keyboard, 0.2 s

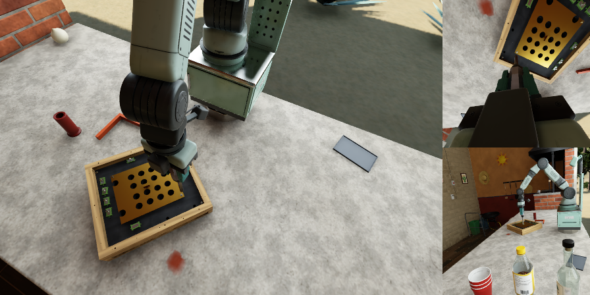R -78 430 208, 0 100 -1, -88 0 47, 29. Camera 644, 5 84 54, 100 -6 0

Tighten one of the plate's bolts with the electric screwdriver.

> a2 f2 w1 x29
